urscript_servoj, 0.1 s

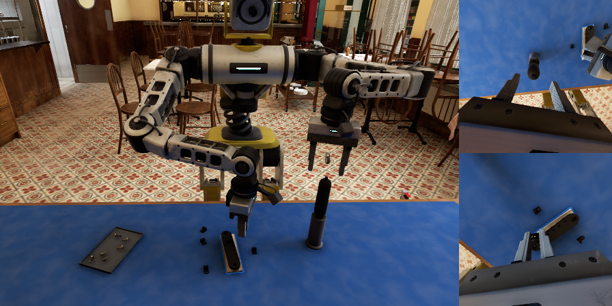R joints 61 18 -84 89 -118 86 -1, 416 -29 59, 0 1 -100, 95 -32 0, 16. L joints 88 46 -84 112 91 -95 -135, 409 172 245, 0 0 -100, -34 -94 0, 62. Torso joints 440. Base. Camera 1024 -98 588, -90 4 -44, 4 100 2
servoj([1.0625, 0.3118, -1.4630, 1.5558, -2.0537, 1.5051, -0.0089]) # right
rq_move(218) # right
servoj([1.5388, 0.8109, -1.4630, 1.9486, 1.5797, -1.6568, -2.3515]) # left
rq_move(111) # left
set_torso([0.440])
set_base([0.000, 0.000, 0.0000])

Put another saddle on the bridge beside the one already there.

servoj([1.0309, 0.3301, -1.4115, 1.5445, -2.0810, 1.5252, 0.2913]) # right
rq_move(225) # right
